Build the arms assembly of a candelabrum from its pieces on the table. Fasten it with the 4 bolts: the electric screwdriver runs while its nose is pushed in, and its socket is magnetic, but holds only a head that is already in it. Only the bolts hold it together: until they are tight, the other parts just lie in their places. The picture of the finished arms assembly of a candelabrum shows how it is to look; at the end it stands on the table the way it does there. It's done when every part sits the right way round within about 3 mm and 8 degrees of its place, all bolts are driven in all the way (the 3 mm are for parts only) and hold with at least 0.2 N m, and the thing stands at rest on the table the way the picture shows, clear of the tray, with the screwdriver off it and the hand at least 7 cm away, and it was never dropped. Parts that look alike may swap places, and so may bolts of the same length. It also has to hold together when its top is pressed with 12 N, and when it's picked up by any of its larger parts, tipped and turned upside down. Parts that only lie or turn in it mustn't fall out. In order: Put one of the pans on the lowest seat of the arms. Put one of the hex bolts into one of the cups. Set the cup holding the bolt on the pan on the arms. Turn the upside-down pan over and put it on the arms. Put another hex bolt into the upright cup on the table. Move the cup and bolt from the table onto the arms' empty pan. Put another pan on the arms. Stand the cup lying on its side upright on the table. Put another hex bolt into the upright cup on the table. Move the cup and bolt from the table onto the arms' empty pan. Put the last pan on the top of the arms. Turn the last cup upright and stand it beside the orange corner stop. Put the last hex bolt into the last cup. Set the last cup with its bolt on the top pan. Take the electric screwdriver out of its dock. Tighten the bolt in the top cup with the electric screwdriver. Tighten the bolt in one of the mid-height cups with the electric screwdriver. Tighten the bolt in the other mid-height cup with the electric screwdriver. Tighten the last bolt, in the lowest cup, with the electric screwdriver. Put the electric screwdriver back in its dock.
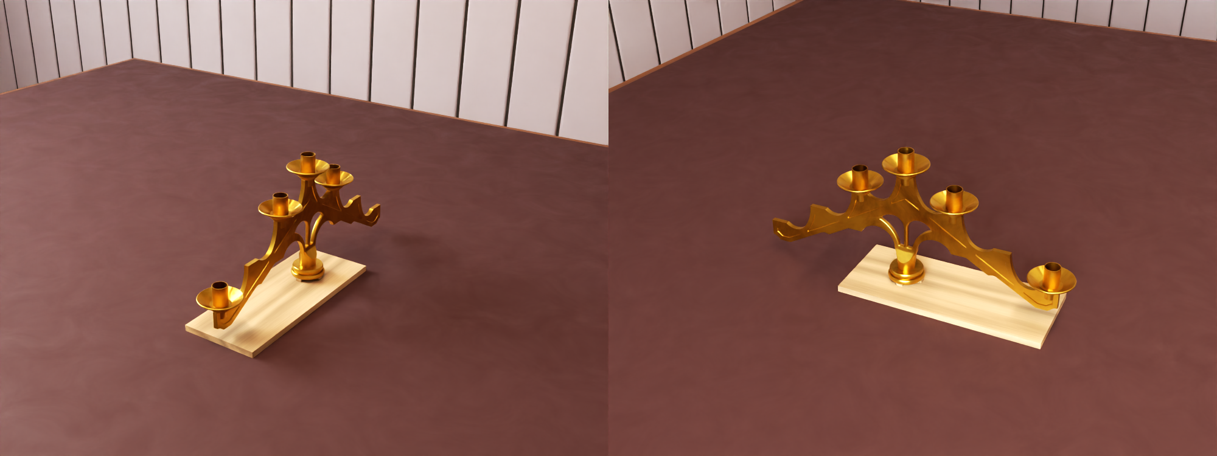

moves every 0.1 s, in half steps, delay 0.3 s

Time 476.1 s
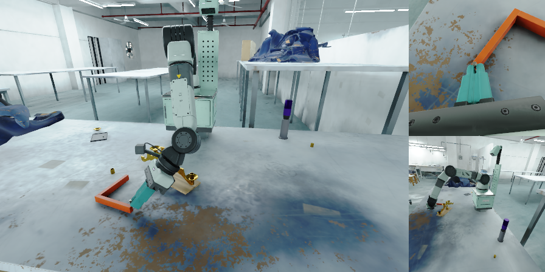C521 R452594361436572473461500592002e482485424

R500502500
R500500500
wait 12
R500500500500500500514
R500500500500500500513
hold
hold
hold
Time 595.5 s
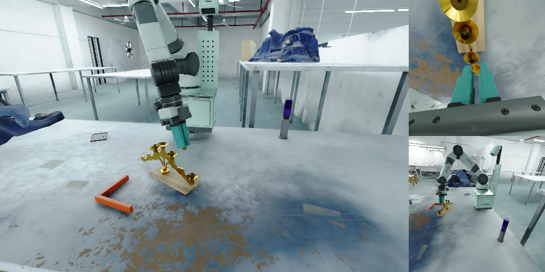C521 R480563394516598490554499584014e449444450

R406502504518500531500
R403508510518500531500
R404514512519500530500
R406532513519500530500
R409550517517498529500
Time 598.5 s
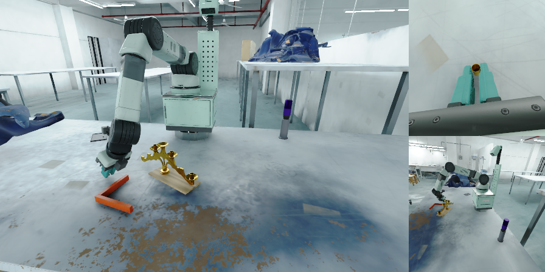C521 R414594403449580532554500584014e453480429

R500502500
hold
R500502500
R500502500
R500502500
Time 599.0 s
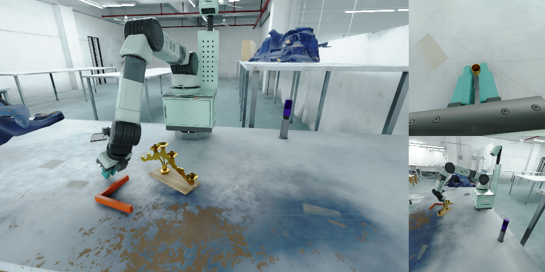C521 R414595403449580532553500584014e453480428

R500502500
R500502500
R500502500
R500500500
hold
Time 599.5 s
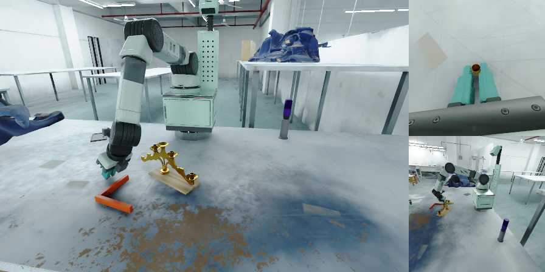C521 R414595403449580532554500584014e454481428

hold
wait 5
R500500500500500500515
R500500500500500500512
hold
hold
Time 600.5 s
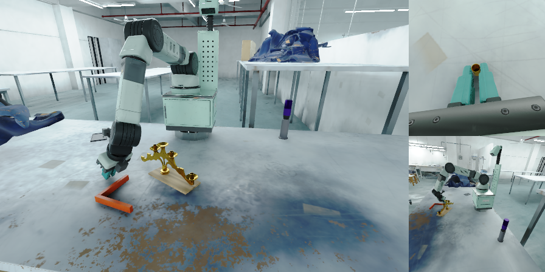C521 R414595403449580532554500584017e453481428

hold
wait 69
R500496500
R503488499
R505476498
R504464497497502496500
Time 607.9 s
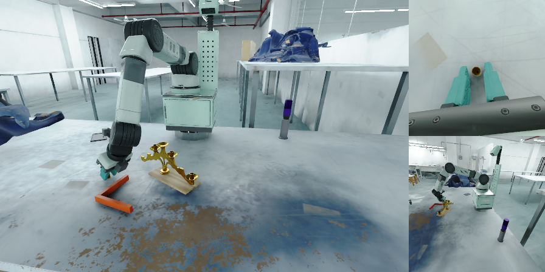C521 R414595403449580532553500584026e454480428

R497458505495504493500
R486464529492504489500
R477472551491506487497
R469478567489508481508
R465482574487510478497
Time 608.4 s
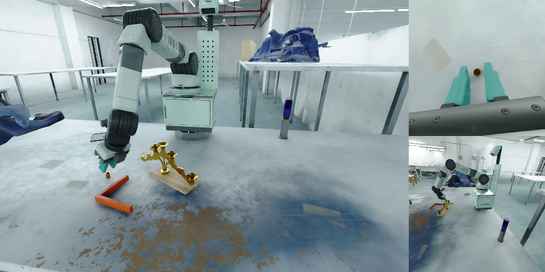C521 R414586405454583530555501583026e451470433

R459482578485512477500
R454484578481512475500
R455486576479512474497
R455484580479512474500
R461486579479512476497
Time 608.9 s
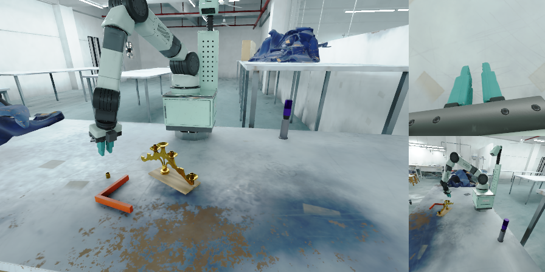C521 R404581425474594521563500578020e434454449

R458488580477512475500
R460492576477512475497
R458494575476512477500
R457498577476514477497
R459500573476512477500
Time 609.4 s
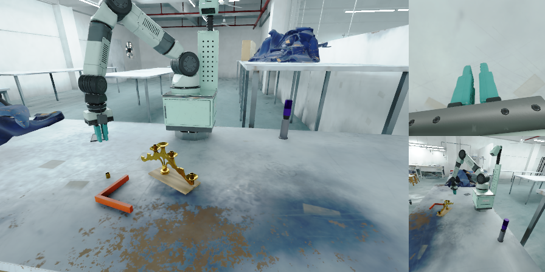C521 R392578446499600502571500570011e412448481

R457500577473512478500
R457502581472512479500
R458506584474512480500
R460510580476512481500
R463516578475512483500
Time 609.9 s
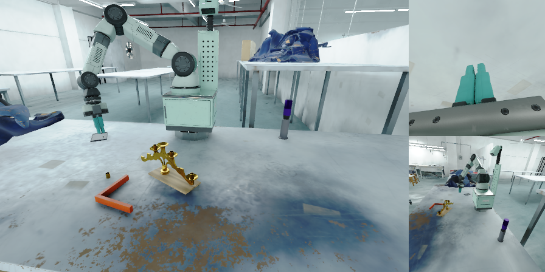C521 R381577467518595476579500561006e398458525

R464520576477512484500
R463520569482508487500
R465520565483508489500
R471520557486506493500
R476522548489504495500e509552536
